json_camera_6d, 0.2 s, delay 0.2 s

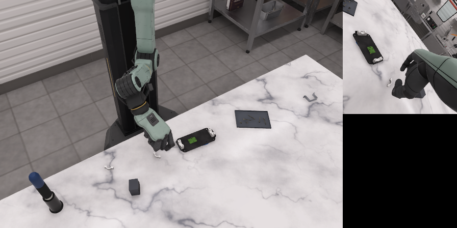R -52 117 1102, -6 70 71, 78 48 -40, 19, tips 22 31 127, 22 85 134, 8 52 87, -13 48 77. Camera 996, 0 -65 -76
{"arm": {"position": [-0.052, 0.117, 1.102], "rotation": [0.622, -0.525, 0.581, 0.780, 0.477, -0.404], "gripper": 0.019, "thumb": [0.022, 0.031, 0.127], "index": [0.022, 0.085, 0.134], "middle": [0.008, 0.052, 0.087], "ring": [-0.013, 0.048, 0.077]}}

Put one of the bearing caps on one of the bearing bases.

{"arm": {"position": [-0.060, 0.140, 1.123], "rotation": [0.589, -0.617, 0.522, 0.808, 0.435, -0.398], "gripper": 0.029, "thumb": [0.022, 0.023, 0.128], "index": [0.021, 0.089, 0.130], "middle": [0.007, 0.052, 0.090], "ring": [-0.013, 0.048, 0.080]}}
